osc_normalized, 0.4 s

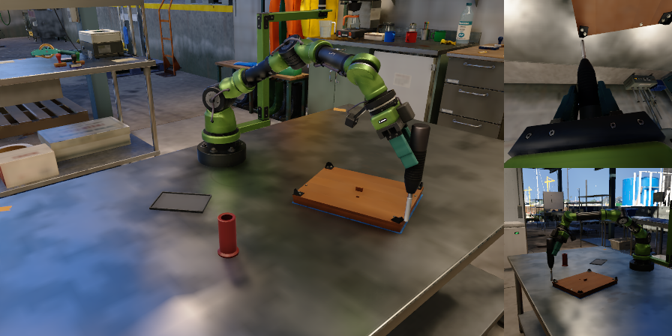R 664 51 194, 53 20 -82, -35 94 0, 37. Camera 1079 -730 534, -71 57 -40, 63 78 -2

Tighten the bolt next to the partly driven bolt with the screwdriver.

[-0.072, 0.044, 0.065, 0.000, 0.000, 0.000, 0.41]
